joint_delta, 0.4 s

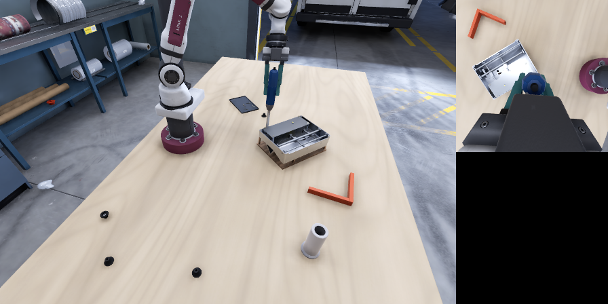R joints -29 13 109 -44 79 96, 324 83 229, 7 -36 -93, -98 -18 -1, 29. Camera 400 -648 591, -23 71 -66, 95 30 0

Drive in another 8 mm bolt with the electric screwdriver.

R500499499499502499471
